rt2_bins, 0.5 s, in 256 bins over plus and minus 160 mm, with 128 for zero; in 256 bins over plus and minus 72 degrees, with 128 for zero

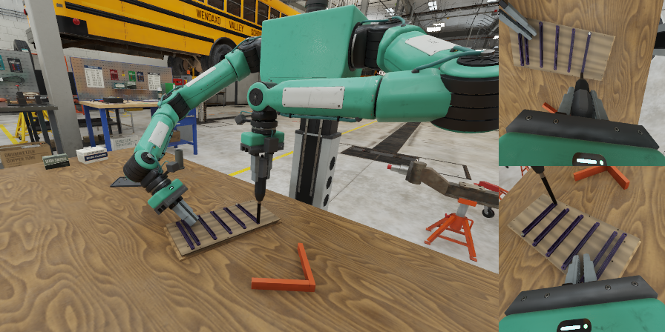R 553 -65 790, -33 63 -70, 89 46 0, 8. L 418 72 929, 0 0 -100, -96 28 0, 30. Base. Camera 887 406 1155, -74 -59 -33, -64 77 4

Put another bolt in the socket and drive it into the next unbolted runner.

0 128 128 128 128 128 128 234 128 128 154 128 128 128 209 128 128 128
